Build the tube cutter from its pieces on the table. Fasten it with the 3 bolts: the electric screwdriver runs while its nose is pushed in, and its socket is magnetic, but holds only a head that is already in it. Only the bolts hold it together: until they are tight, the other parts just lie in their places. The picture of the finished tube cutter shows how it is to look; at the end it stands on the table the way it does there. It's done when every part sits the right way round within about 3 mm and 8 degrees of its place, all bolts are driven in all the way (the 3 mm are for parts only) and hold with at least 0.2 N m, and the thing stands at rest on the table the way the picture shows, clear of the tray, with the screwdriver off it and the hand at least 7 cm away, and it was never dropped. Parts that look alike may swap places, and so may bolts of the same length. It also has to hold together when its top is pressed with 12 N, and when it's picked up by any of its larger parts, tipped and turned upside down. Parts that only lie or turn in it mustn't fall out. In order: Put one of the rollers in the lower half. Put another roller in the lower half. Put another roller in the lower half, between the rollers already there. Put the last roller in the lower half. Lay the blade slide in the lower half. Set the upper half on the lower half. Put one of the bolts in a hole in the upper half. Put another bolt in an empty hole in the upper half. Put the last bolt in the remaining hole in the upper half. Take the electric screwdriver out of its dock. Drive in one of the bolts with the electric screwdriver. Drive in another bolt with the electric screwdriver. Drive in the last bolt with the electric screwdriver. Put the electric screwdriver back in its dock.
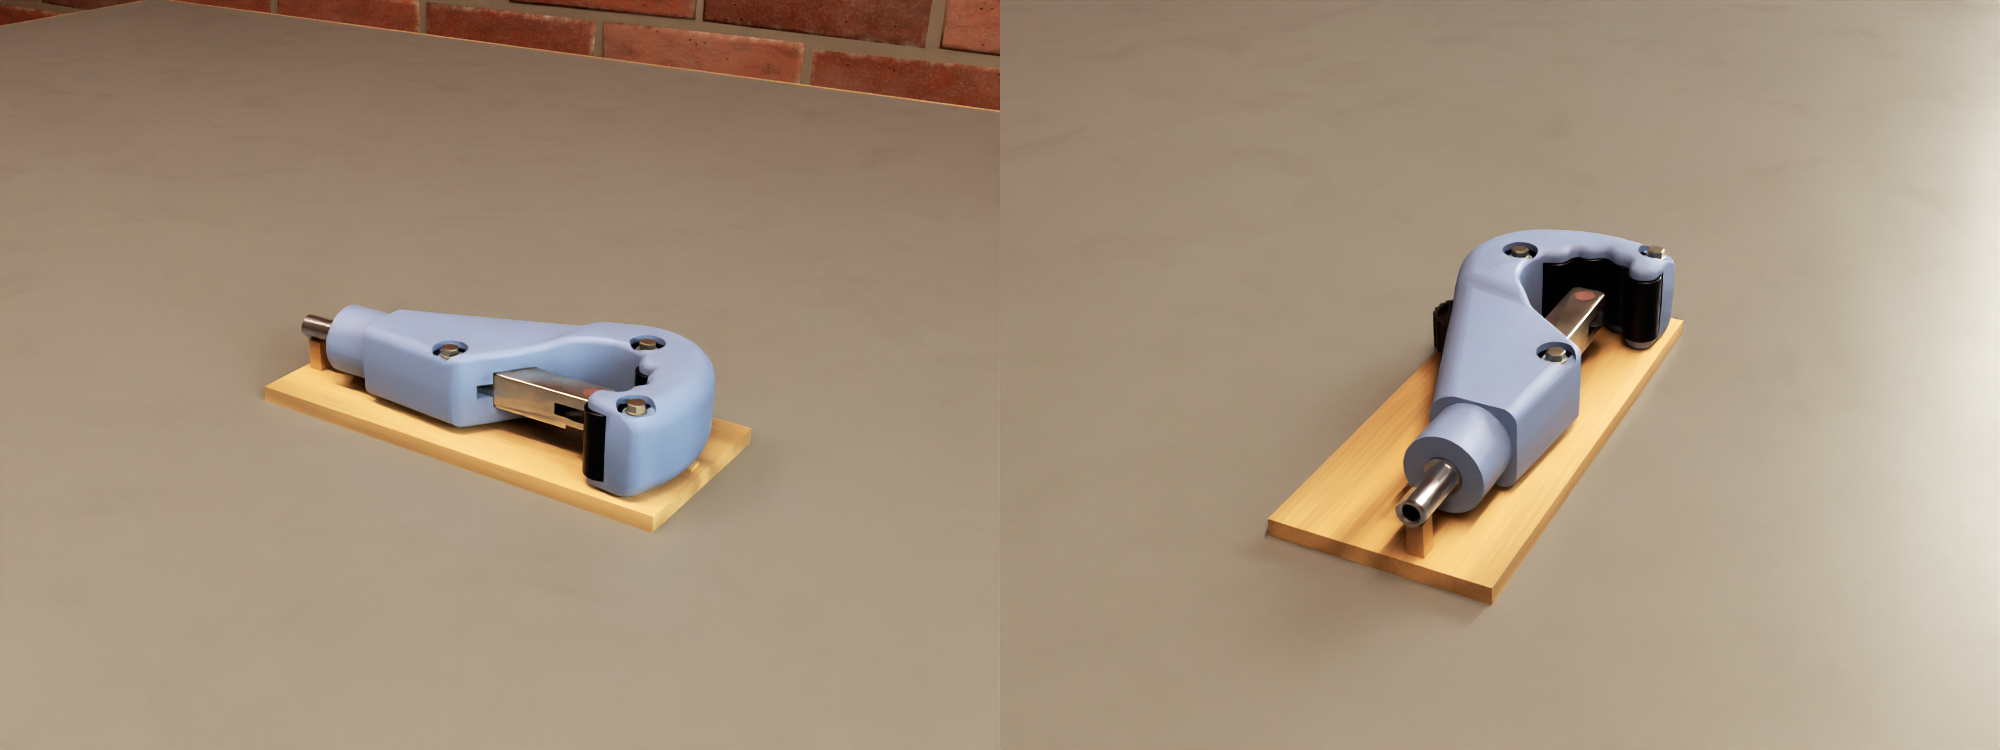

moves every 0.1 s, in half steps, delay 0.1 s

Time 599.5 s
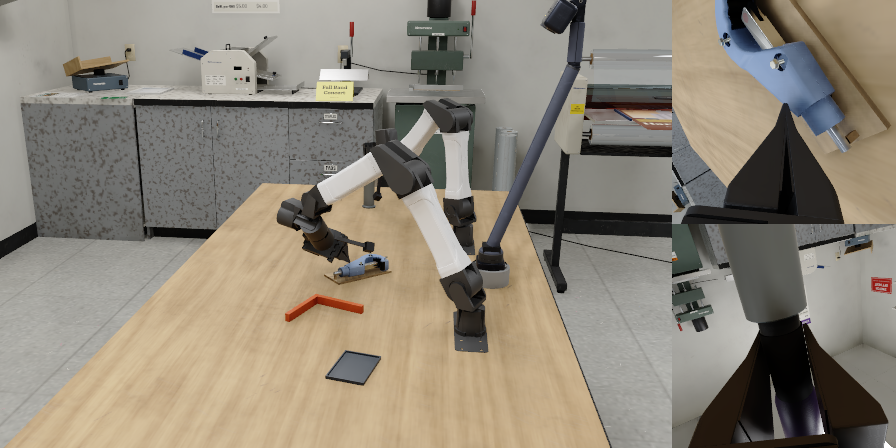C516 R527628867469518594405505468029 L508650695524565572450572452000

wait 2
R496476509507500505500
R490434510515500511500
R486402511519498514500
R486380509520498516500
R485356507
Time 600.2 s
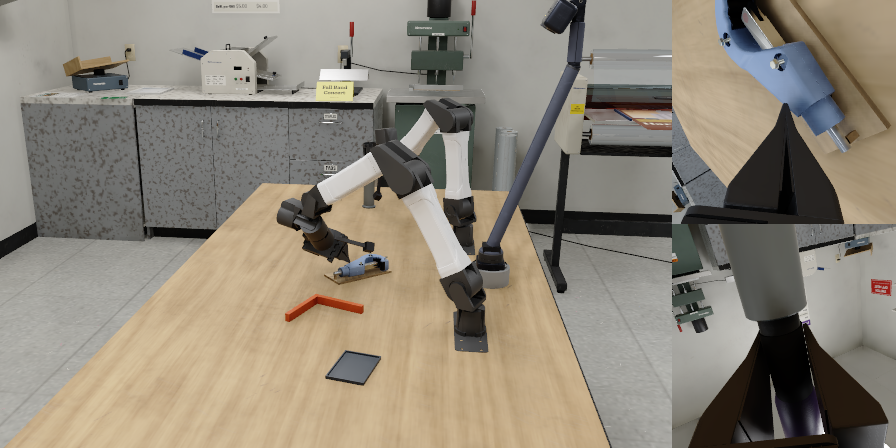C516 R527627866469518593406506468029 L508650695524565572450572452000

R487332507
R489316504
R492310502
R491316496520498516500
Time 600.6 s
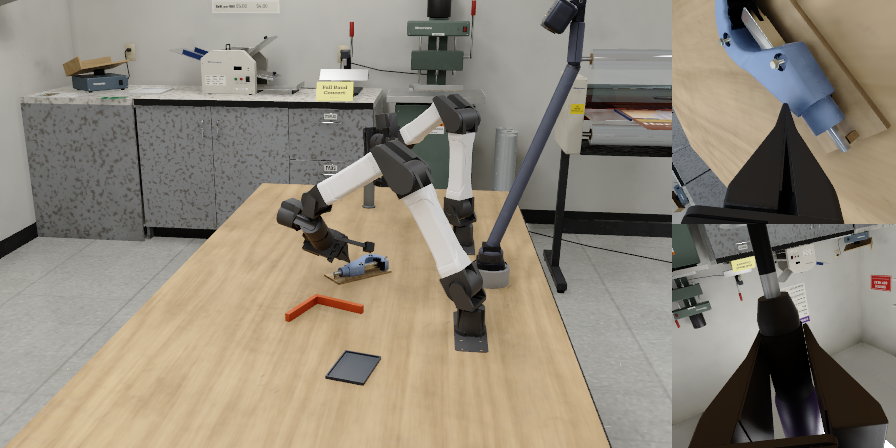C516 R526612866469517593406505468029 L508650695524565572450572452000

R486332491517494515500
R476354485517488513500
R467380478517484513500
R455398471517480513500
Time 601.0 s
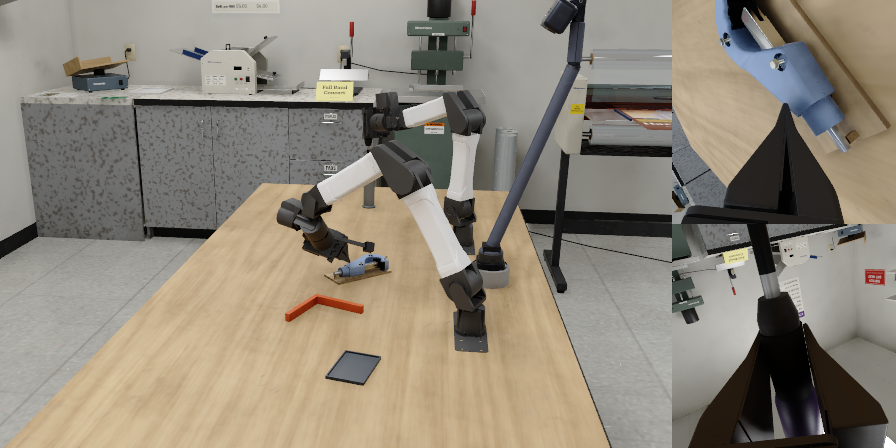C516 R524597864465517592407505464029 L508650695524565572450572452000

R443410463517476513500
R431412453517470513500
R418414441517464513500
R408422429515458513500
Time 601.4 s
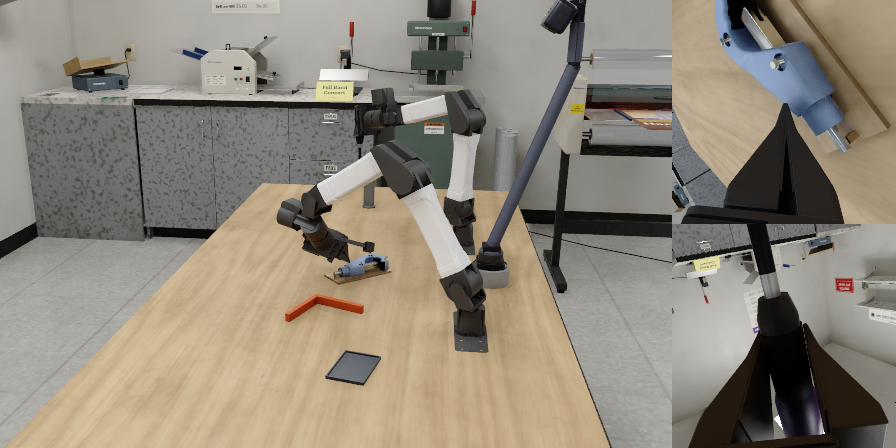C516 R515596858453519586413507451029 L508650695524565572450572452000

R398444415512452510500
R396460405512450508500
R395462399512448510500
R400466394510446510500
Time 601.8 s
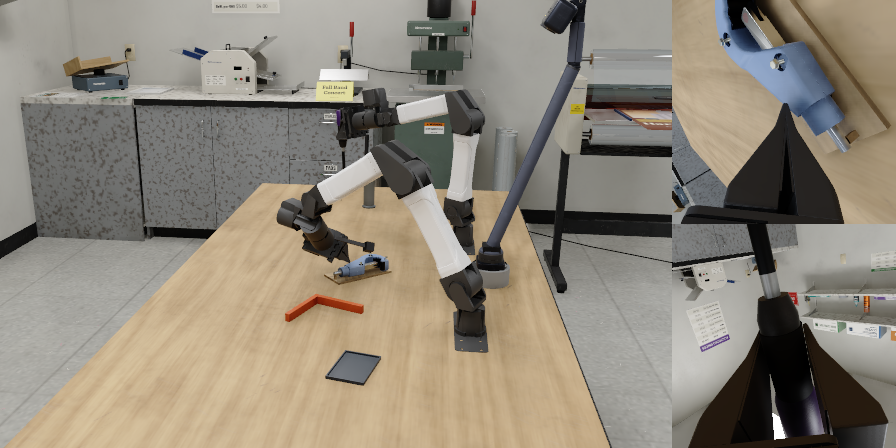C516 R500597843432522570430508430029 L508650695524565572450572452000

R407472389510446510500
R417476385510446510500
R424478379510446510500
R429474374509446512500
